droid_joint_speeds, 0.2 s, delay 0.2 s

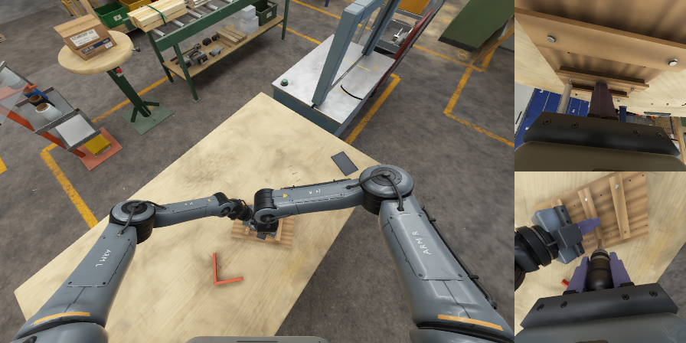R joints 73 13 -111 104 -70 -22 18, 318 -25 169, 0 1 -100, -30 -95 -1, 35. L joints 54 20 -112 73 -22 10 37, 373 -34 47, -13 -64 -76, 98 -19 0, 0. Torso joints 577. Base. Head 0 64. Camera 222 0 929, 44 0 -90, 0 -100 0

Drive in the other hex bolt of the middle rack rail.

[-0.02, -0.01, -0.01, -0.03, 0.02, -0.01, -0.02, 1.00, 0.00, 0.00, 0.00, 0.00, 0.00, 0.00, 0.00, 1.00, 0.000, 0.000, 0.000, 0.00, 0.00, 0.00]
